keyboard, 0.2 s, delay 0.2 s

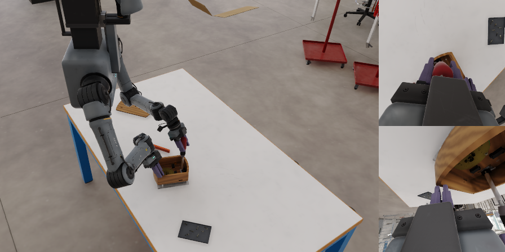R -116 1408 1285, 45 84 -30, 55 0 84, 8. L 7 1293 1377, 39 90 -19, -45 1 -89, 39. Base. Camera 2277, 2 64 77, 100 -3 0

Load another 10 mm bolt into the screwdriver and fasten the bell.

L> f3 x39
